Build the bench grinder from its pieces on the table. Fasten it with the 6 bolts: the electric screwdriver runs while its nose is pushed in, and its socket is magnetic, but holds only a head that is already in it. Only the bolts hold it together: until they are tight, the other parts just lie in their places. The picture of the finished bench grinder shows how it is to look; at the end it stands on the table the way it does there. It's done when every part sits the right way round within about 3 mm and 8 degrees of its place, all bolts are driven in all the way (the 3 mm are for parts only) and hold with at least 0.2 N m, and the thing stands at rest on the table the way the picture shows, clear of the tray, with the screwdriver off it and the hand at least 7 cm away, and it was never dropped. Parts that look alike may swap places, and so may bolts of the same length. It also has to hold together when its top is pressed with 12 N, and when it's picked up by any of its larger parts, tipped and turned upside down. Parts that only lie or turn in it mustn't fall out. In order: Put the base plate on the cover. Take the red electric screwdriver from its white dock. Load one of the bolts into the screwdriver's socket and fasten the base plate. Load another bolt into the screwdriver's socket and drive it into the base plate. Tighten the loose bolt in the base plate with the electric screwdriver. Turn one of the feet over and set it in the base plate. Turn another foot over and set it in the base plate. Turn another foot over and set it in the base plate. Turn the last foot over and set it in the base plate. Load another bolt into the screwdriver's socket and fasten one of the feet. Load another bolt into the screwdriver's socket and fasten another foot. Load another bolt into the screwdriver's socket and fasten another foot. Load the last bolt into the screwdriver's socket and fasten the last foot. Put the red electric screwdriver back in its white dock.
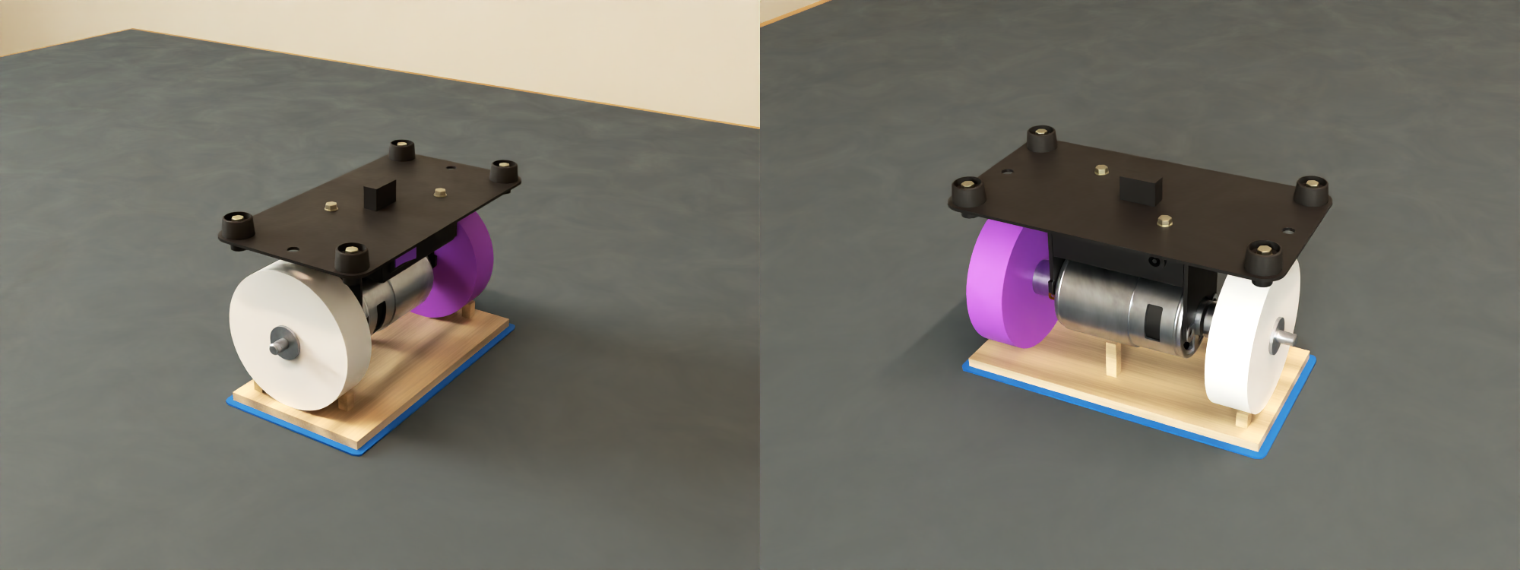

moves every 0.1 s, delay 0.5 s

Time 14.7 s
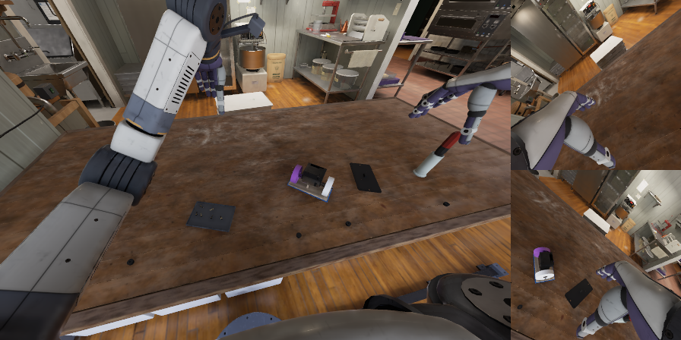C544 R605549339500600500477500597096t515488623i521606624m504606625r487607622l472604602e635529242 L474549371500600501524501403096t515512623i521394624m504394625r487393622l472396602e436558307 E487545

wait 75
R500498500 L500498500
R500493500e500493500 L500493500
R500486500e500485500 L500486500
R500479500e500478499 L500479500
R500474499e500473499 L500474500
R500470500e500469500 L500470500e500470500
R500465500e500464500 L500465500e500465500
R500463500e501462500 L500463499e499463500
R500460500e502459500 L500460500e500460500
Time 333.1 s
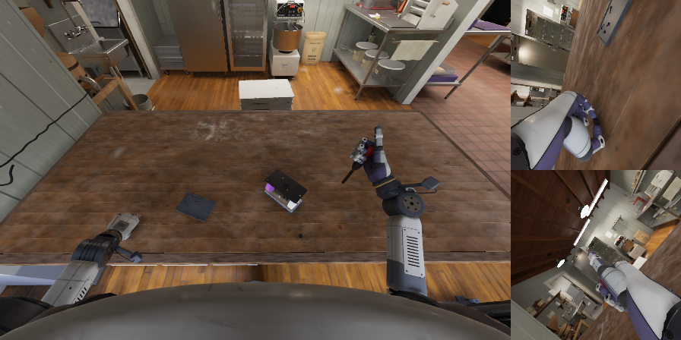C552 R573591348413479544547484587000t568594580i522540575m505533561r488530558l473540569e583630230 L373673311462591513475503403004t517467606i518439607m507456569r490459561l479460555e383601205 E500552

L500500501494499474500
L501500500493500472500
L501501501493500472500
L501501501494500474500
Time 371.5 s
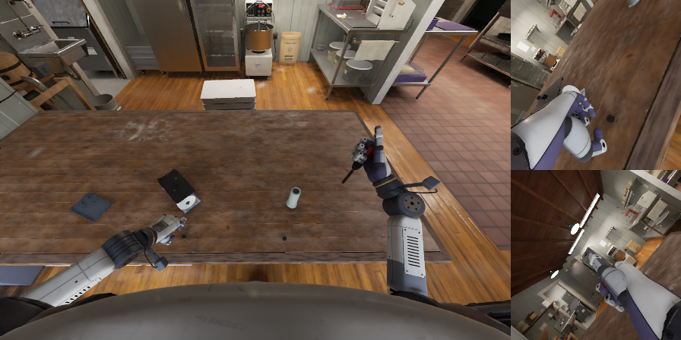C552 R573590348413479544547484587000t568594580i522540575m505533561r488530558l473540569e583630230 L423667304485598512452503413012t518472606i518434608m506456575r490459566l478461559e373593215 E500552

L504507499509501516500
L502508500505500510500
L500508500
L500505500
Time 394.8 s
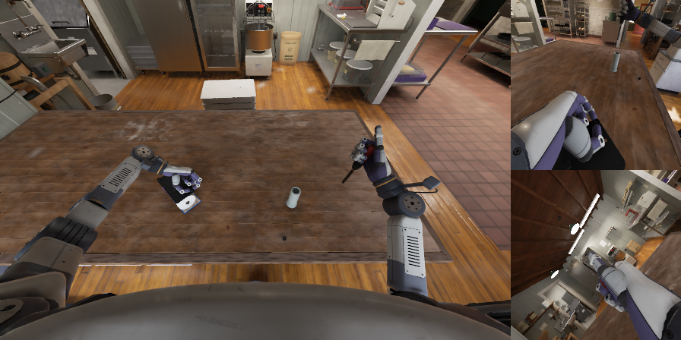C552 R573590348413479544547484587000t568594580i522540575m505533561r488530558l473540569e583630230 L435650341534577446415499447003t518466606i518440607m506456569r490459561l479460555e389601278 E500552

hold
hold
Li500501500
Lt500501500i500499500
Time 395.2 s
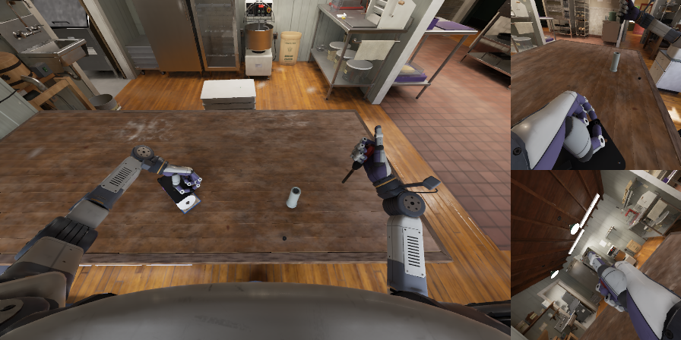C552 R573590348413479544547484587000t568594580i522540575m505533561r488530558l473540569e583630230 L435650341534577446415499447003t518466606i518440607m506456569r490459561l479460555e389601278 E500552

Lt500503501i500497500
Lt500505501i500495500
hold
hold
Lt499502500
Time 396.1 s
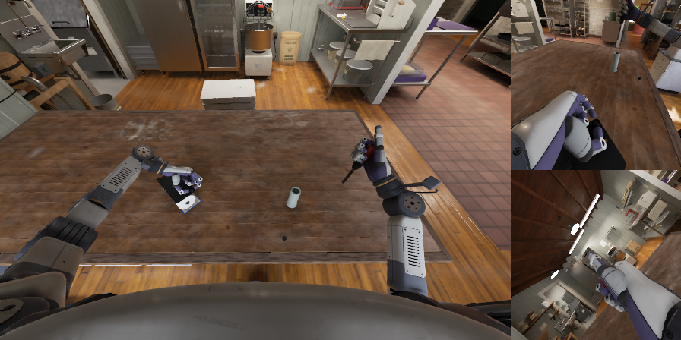C552 R573590348413479544547484587000t568594580i522540575m505533561r488530558l473540569e583630230 L435650341534577446415499447010t518470606i518435607m506456569r490459561l479460555e389601278 E500552

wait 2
L500499499
L499497499
L499493501
L497489504i499500500m500500503r500500502l500500502
L495485508m500500504
L492484512m500500504
L491484515i500499500r500500502l500500502
L493488513
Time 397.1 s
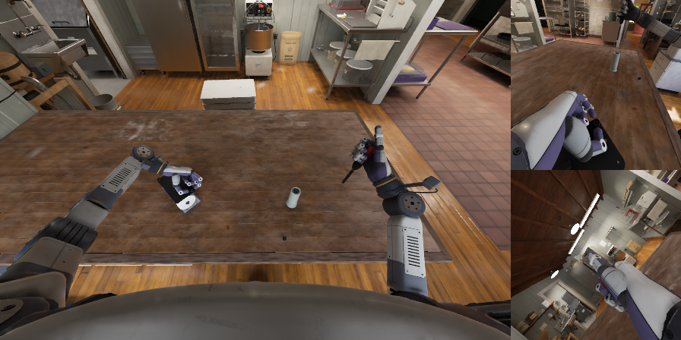C552 R573590348413479544547484587000t568594580i522540575m505533561r488530558l473540569e583630230 L435650341534577446415499447011t518472606i518435607m506456569r490459561l479460555e388601277 E500552

L495493509m500500501r500500502
L498497504r500501502l501501502
L499499502
hold
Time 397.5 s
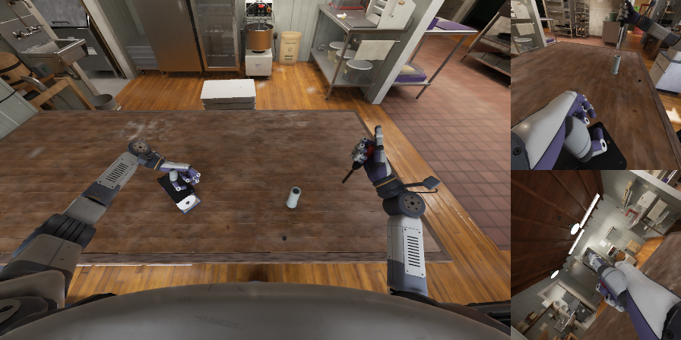C552 R573590348413479544547484587000t568594580i522540575m505533561r488530558l473540569e583630230 L433645344534577446415499447011t518472606i518435607m506457573r490459563l478460557e388599280 E500552

hold
hold
hold
hold
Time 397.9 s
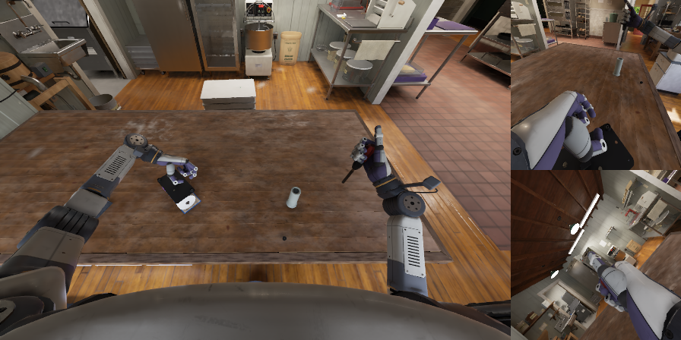C552 R573590348413479544547484587000t568594580i522540575m505533561r488530558l473540569e583630230 L431642347534577446415499447012t518472606i518434607m506457574r490459565l479461559e389597283 E500552

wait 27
L501500499
L507499496501500500500
L515497493502501501500
L526495488503502502500
L537494484504503502500
L545496480505503503500
L549497478506504503500
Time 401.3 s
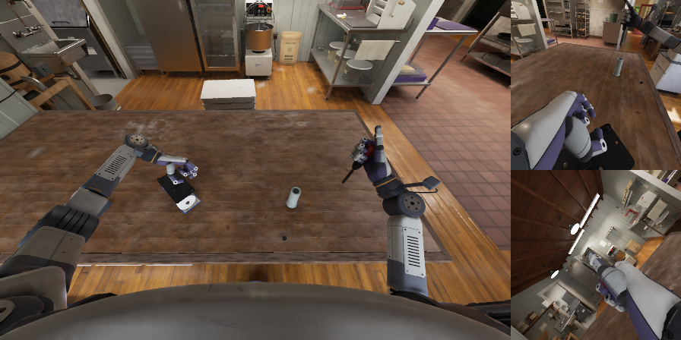C552 R573590348413479544547484587000t568594580i522540575m505533561r488530558l473540569e583630230 L432642347534577446415500447012t518472606i518434607m506457574r490460566l479461560e389597283 E500552

L549499477506504503500
L550501477506504502500e504508495
L551504477506504502500
L552507477506504502500
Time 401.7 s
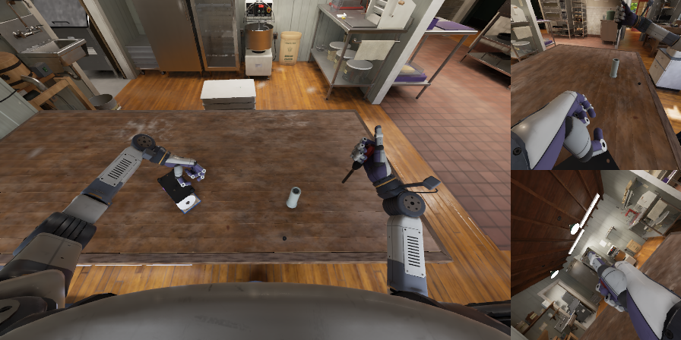C552 R573590348413479544547484587000t568594580i522540575m505533561r488530558l473540569e583630230 L442640343530580448414500449012t518472606i518434607m506457574r490460566l479461560e388599280 E500552

L551509478506504502500
L550511479506503502500
L549512480506503502500
L548514480506503502500
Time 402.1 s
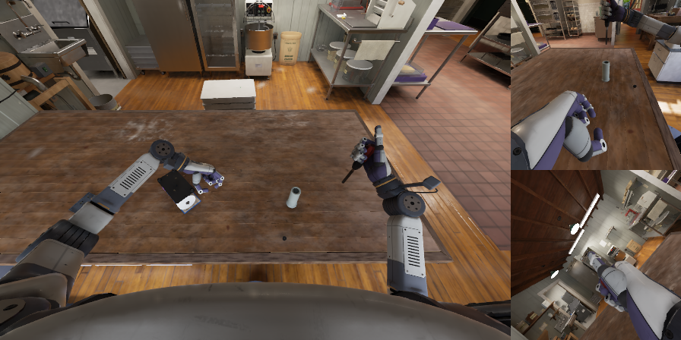C552 R573590348413479544547484587000t568594580i522540575m505533561r488530558l473540569e583630230 L461640335524585454411500454012t518472606i518434607m506457574r490460566l479461560e389603276 E500552

L547516479506504502500
L547518479506504502500
L546520480506504502500
L545521481506503502500
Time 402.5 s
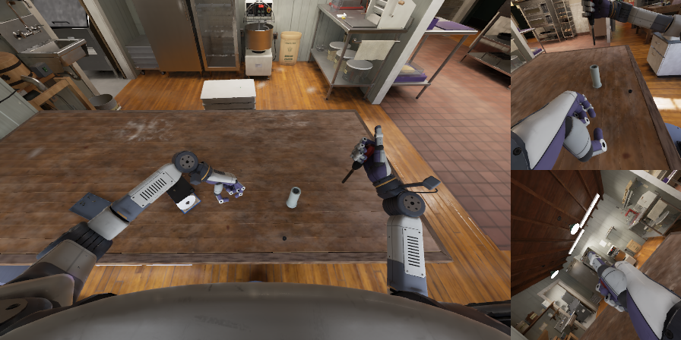C552 R573590348413479544547484587000t568594580i522540575m505533561r488530558l473540569e583630230 L480644327519589460409501458012t518472606i518434607m506457574r490460566l479461560e394607277 E500552

L544523482506503502500
L543524482506503501500
L541525482506503501500
L537523483505503501500
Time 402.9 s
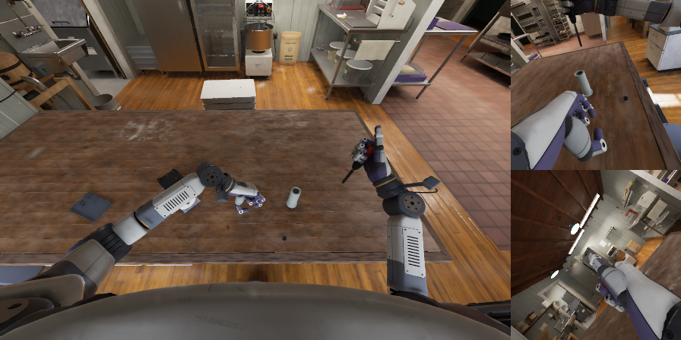C552 R573590348413479544547484587000t568594580i522540575m505533561r488530558l473540569e583630230 L498650319515593466407501463012t518472606i518434607m506457574r490460566l479461560e403613278 E500552

L527518487504502501500
L518513491
L508507496501501500500
hold
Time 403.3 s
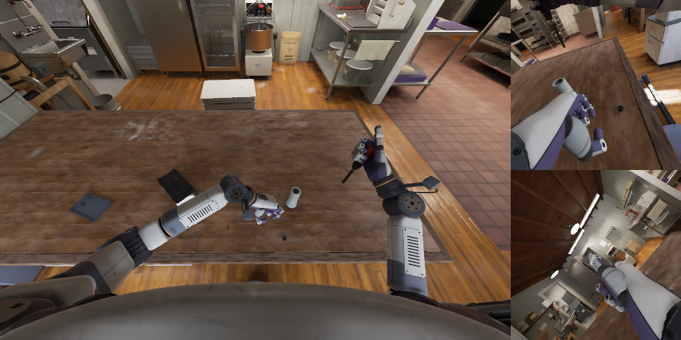C552 R573590348413479544547484587000t568594580i522540575m505533561r488530558l473540569e583630230 L515659312511595472405502468012t518472606i518434607m506457574r490460566l479461560e415619278 E500552

L500500500
hold
hold
hold
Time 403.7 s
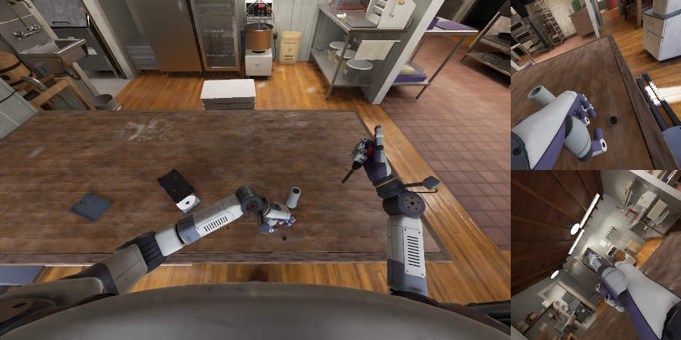C552 R573590348413479544547484587000t568594580i522540575m505533561r488530558l473540569e583630230 L525666308510597476405502470012t518472606i518434607m506457574r490460566l479461560e424623277 E500552

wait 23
L500500500502500500500
L500500499506500501500
L501500497511500503500
L502500494518500506500
L503500492524500507500
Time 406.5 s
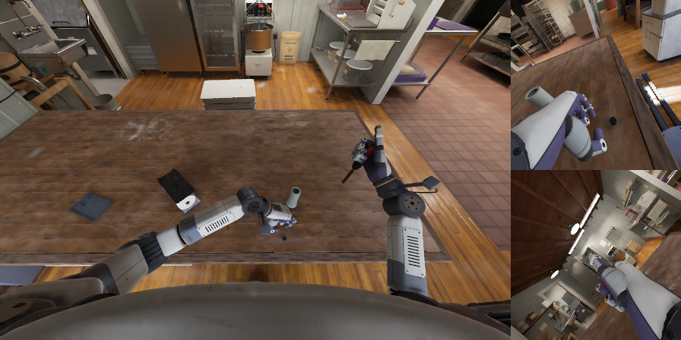C552 R573590348413479544547484587000t568594580i522540575m505533561r488530558l473540569e583630230 L525666308509597476404502471012t518472606i518434607m506457574r490460566l479461560e424623277 E500552

L503500490529500508500
L503500491530500508500
L503501491530500508500
L503502492531500508500
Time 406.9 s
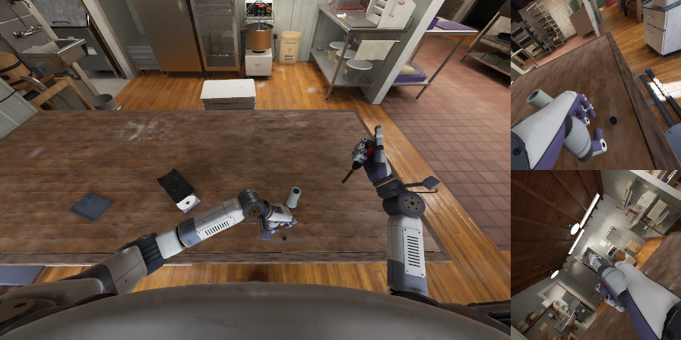C552 R573590348413479544547484587000t568594580i522540575m505533561r488530558l473540569e583630230 L525666308506599489404502471012t518472606i518434607m506457574r490460566l479461560e424624275 E500552

L503502492531500508500
L503502492531500508500
L502504492529500508500
L501506493525500507500
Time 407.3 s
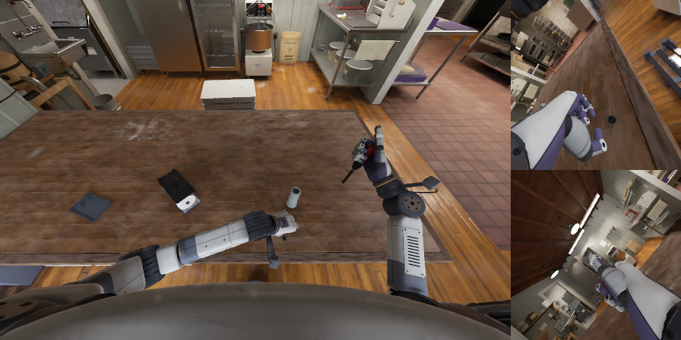C552 R573590348413479544547484587000t568594580i522540575m505533561r488530558l473540569e583630230 L526666306497597522404503472012t518472606i518434607m506457574r490460566l479461560e425626269 E500552

L501508496519500505500e505504487
L501509498512500503500
L500508500506500502500
L500505500
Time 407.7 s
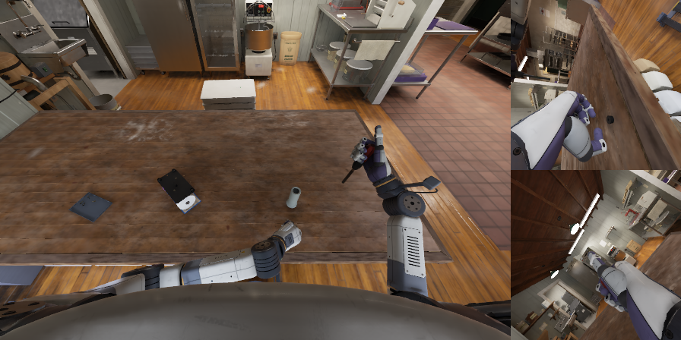C552 R573590348413479544547484587000t568594580i522540575m505533561r488530558l473540569e583630230 L527666304488580558404504474012t518472606i518434607m506457574r490460566l479461560e428631259 E500552

hold
hold
hold
hold
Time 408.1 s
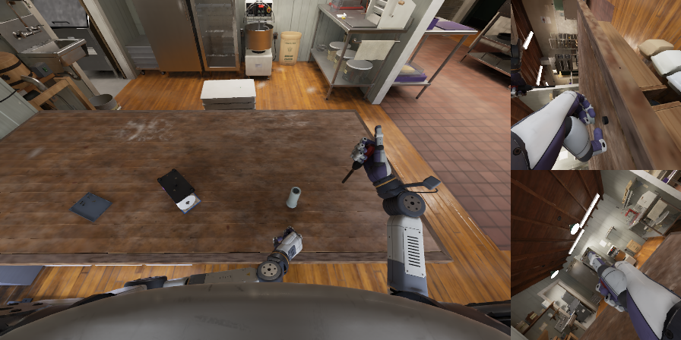C552 R573590348413479544547484587000t568594580i522540575m505533561r488530558l473540569e583630230 L527669303483564575403504475012t518472606i518434607m506457574r490460566l479461560e430633252 E500552

hold
L499501500
L499503500
L499505500
L500505500
L500504500
L501503499
hold
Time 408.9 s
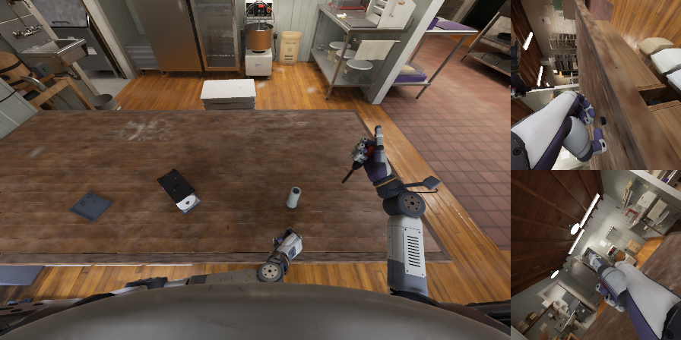C552 R573590348413479544547484587000t568594580i522540575m505533561r488530558l473540569e583630230 L527670303483564575403504475012t518472606i518434607m506457574r490460566l479461560e430633252 E500552

L500502499
L500502500
L500503500
L500502500
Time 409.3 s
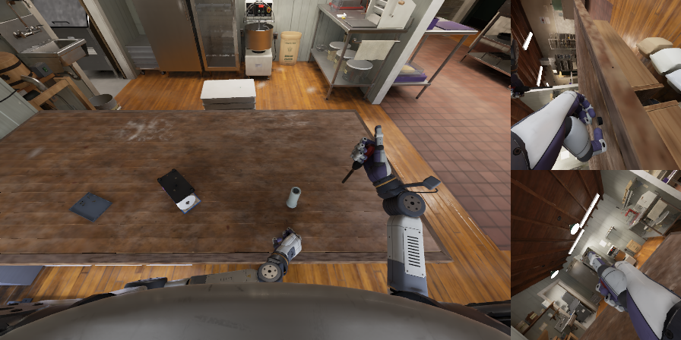C552 R573590348413479544547484587000t568594580i522540575m505533561r488530558l473540569e583630230 L527671303483564575403504475012t518472606i518434607m506457574r490460566l479461560e430633252 E500552

L500502500
L500502500
L500500500
Lt501501501
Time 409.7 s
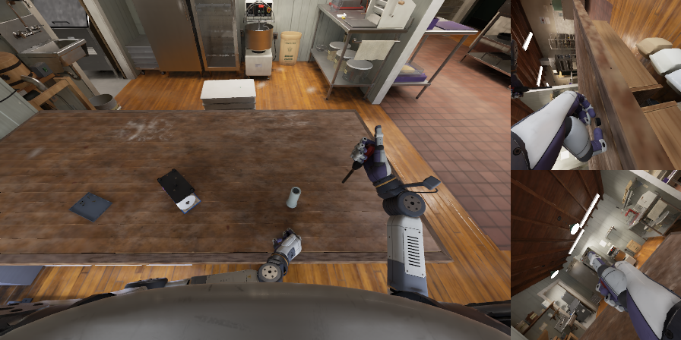C552 R573590348413479544547484587000t568594580i522540575m505533561r488530558l473540569e583630230 L527672303483564575403504475012t518472606i518434607m506457574r490460566l479461560e430633252 E500552

hold
hold
Lt500501501
hold
hold
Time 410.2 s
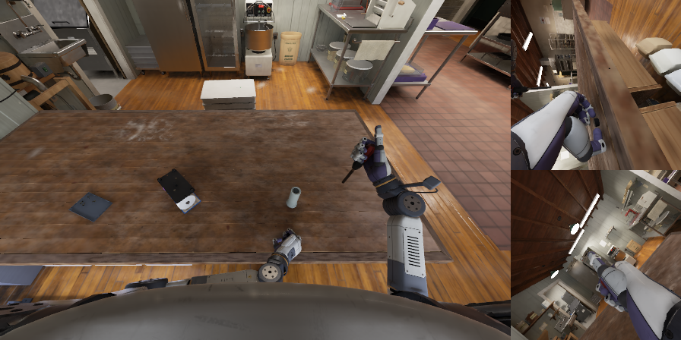C552 R573590348413479544547484587000t568594580i522540575m505533561r488530558l473540569e583630230 L527673303483564575403504475012t517472606i518434607m506457574r490460566l479461560e431633252 E500552

L500502500
L500504500t501500500i500501500
L499505500t501498499i500502499m500500499l500500499
Lt502495499i501504499m500500497r500500497l500500498
Lt502495499i501504499l501500497
Li501504499m500500497r500500497
Lt502497500m500500497r500500497l501500497
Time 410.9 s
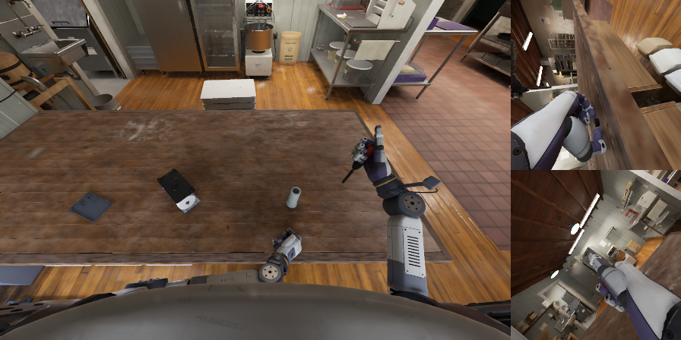C552 R573590348413479544547484587000t568594580i522540575m505533561r488530558l473540569e583630230 L527673303483564575403504475012t516473606i518434607m506457574r490460566l479461560e431633252 E500552

Lt502497500i501504499m500500497r500500497
Lm500500497r500500497l500500497
Lt501497500i500504500m500500497r500500497
Lm500500497l500500498
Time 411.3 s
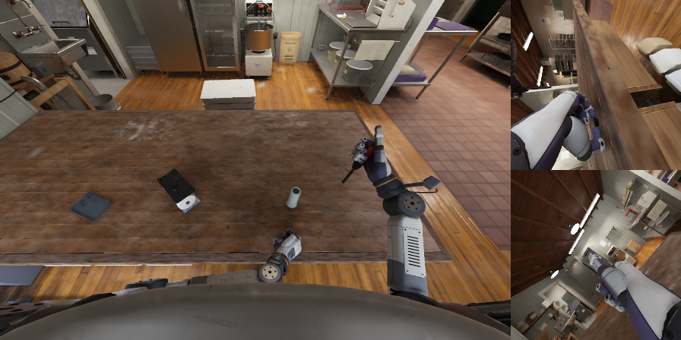C552 R573590348413479544547484587000t568594580i522540575m505533561r488530558l473540569e583630230 L528673303483564575403504475007t516469605i518436607m506457571r490460563l479461558e431633252 E500552

Lt501497499i500504499m500500497r500499498l500499498
L499504500t502496499i501504499m500500497
Lm500499498r499499498
Lr499499499l500499499
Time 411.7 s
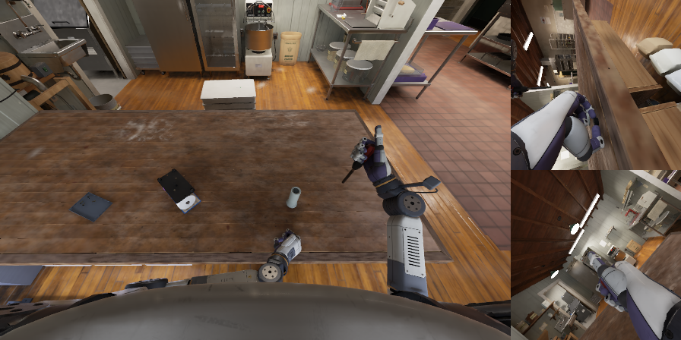C552 R573590348413479544547484587000t568594580i522540575m505533561r488530558l473540569e583630230 L528673303483564575403504475004t516466605i518438606m506457567r491460560l479461554e431633252 E500552

Lm500499499r499499499
hold
Li500505499r500499499l500499499
L499503500t501498500i500504500r500498499
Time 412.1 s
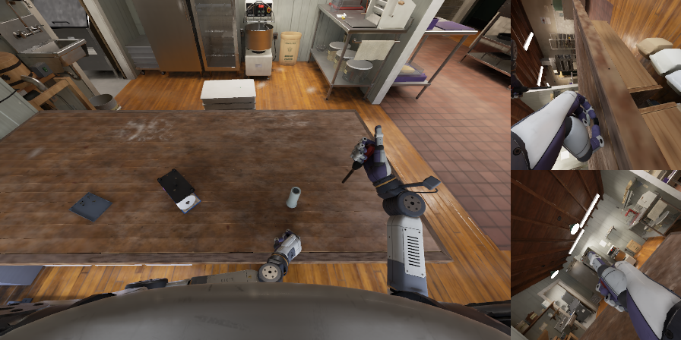C552 R573590348413479544547484587000t568594580i522540575m505533561r488530558l473540569e583630230 L528673303483564575403504475003t516466605i518439606m506456564r490459558l479460552e431633252 E500552

L499502500i500503500m500500501r500499500l500499500
L499500500498500500500t501499500i500502500m500500502r500500501l500500501
L499498501496500499500m500500503r500501502l500501502
L499497502490500497500t501499500r500501502l501501502
L500495502484499496500t501499500i500501499m500501503r500501503l501501502
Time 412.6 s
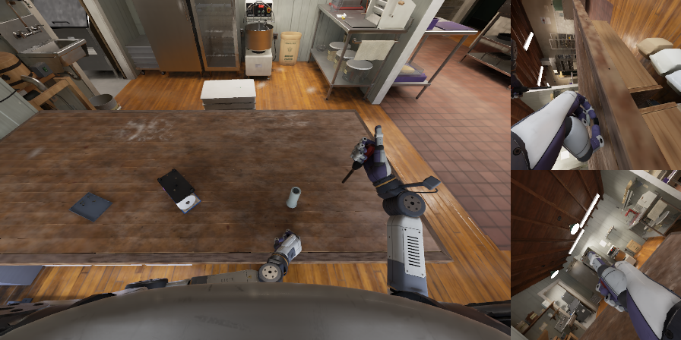C552 R573590348413479544547484587000t568594580i522540575m505533561r488530558l473540569e583630230 L528673303483564575403504475003t516466605i518439607m506455563r490458556l478459551e431633252 E500552

L500495501478499494500l501500502
L500496501474500493500t500499500m500501502r500500502
L499497501472500492500m500500502l500500502
L499498502471500492500r500500501
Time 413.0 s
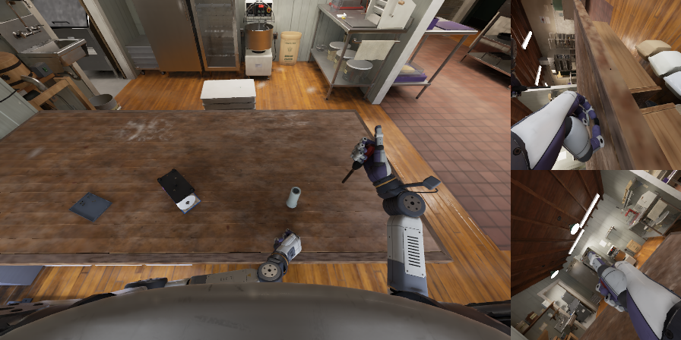C552 R573590348413479544547484587000t568594580i522540575m505533561r488530558l473540569e583630230 L527673303484566573403504475004t517466606i518439608m506455565r490458558l478459552e430633252 E500552

L500500501471500492500e492490527
L500501501471500492500m500500501r500500501
L499500501471500492500
L499500500470500492500
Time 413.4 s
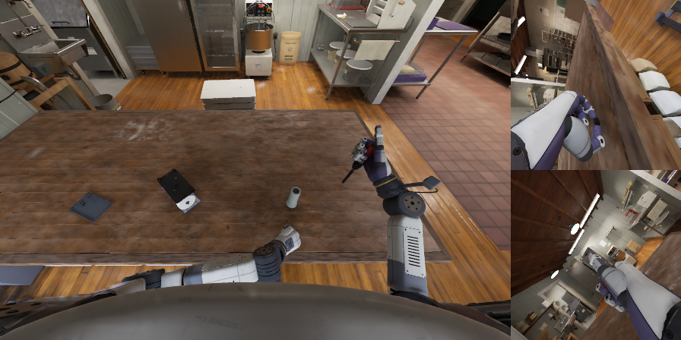C552 R573590348413479544547484587000t568594580i522540575m505533561r488530558l473540569e583630230 L527672303489586550404504473004t517467606i518439607m506457568r490459560l479459555e429632256 E500552

L499501501471500492500
L499501501471500492500
L499501501472500492500
L500501500473500492500
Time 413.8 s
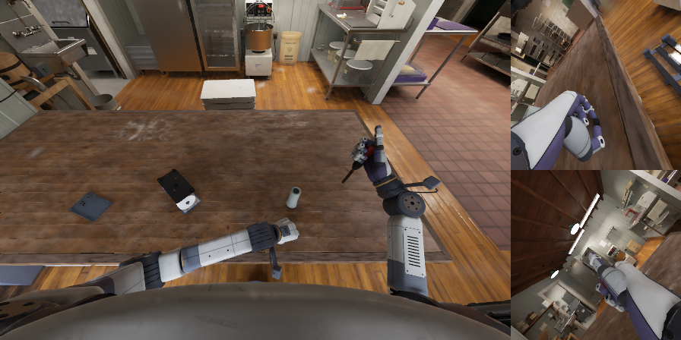C552 R573590348413479544547484587000t568594580i522540575m505533561r488530558l473540569e583630230 L528673302500599510404503471004t517467606i518439607m506456569r490459562l479460556e425627268 E500552

L501501500477500494500
L500500500484500495500
L500500500491500497500
L500500500
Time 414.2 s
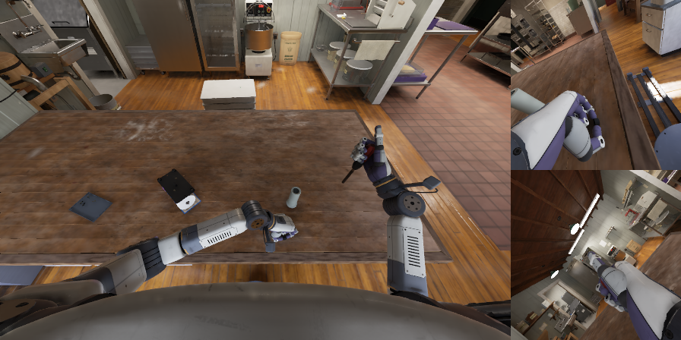C552 R573590348413479544547484587000t568594580i522540575m505533561r488530558l473540569e583630230 L528673301509597477404502470004t517467606i518439607m506456569r490459562l479460556e425625274 E500552

hold
hold
Li500501500
hold
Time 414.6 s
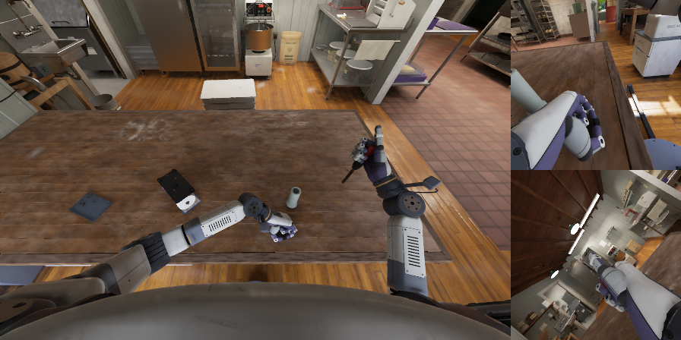C552 R573590348413479544547484587000t568594580i522540575m505533561r488530558l473540569e583630230 L528673300516586452405501470004t517467606i518439607m506456569r490459562l479460556e427623277 E500552

L500501499
L500502499
hold
L500502500
L500502500
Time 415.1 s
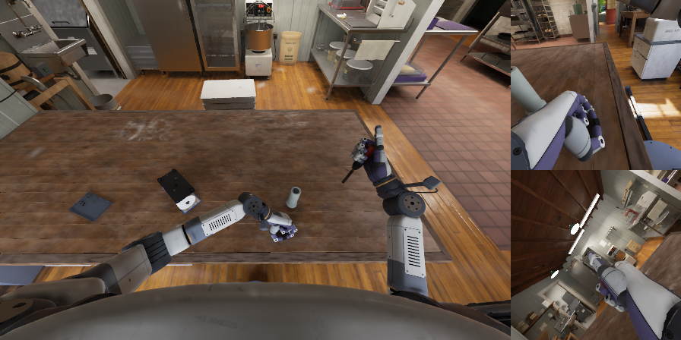C552 R573590348413479544547484587000t568594580i522540575m505533561r488530558l473540569e583630230 L528673300516586451405501470004t517467606i518439607m506456569r490459562l479460556e427624277 E500552

L500502500
L500500500
hold
hold
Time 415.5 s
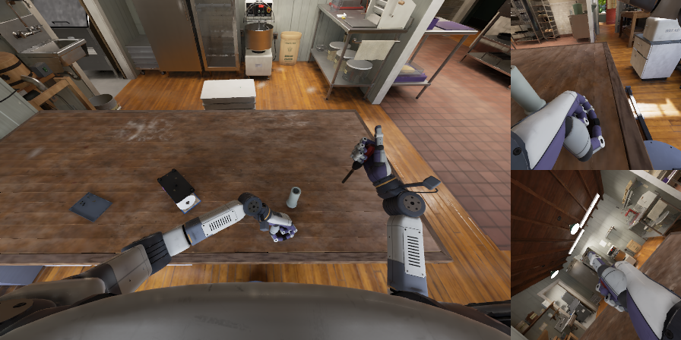C552 R573590348413479544547484587000t568594580i522540575m505533561r488530558l473540569e583630230 L528674300516586451405501470004t517467606i518439608m506456569r490459562l479460556e427624277 E500552

hold
hold
hold
hold
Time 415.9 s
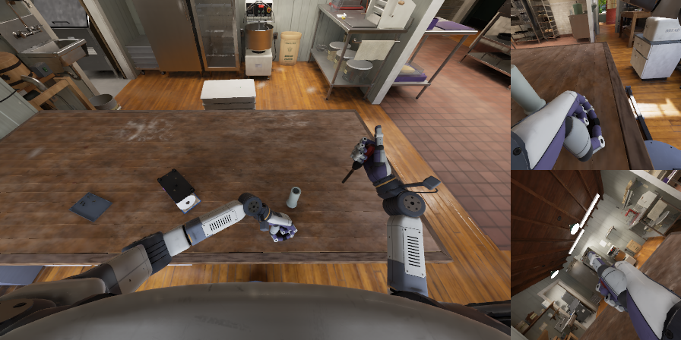C552 R573590348413479544547484587000t568594580i522540575m505533561r488530558l473540569e583630230 L528674300516586451405501470004t517467606i518439608m506456569r490459562l479460556e427624277 E500552

Li500501500
Lt500501500i500499500
Lt500503500i500497500
Lt500504502i500496500
Lt500503500
Lt500503501m500500501r500500501l500500501
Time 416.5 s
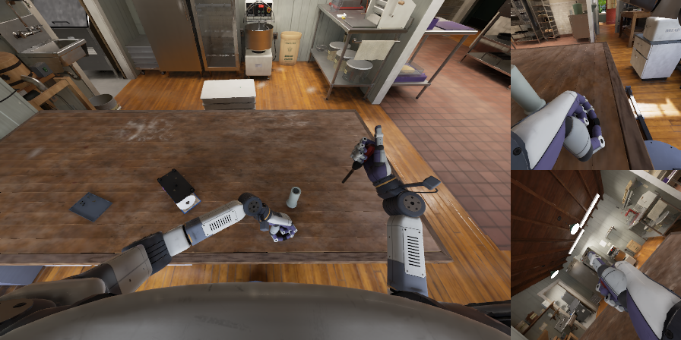C552 R573590348413479544547484587000t568594580i522540575m505533561r488530558l473540569e583630230 L528674300516586451405501470004t517467606i518439608m506456569r490459562l479460556e427624277 E500552

Lt500502500
hold
hold
hold
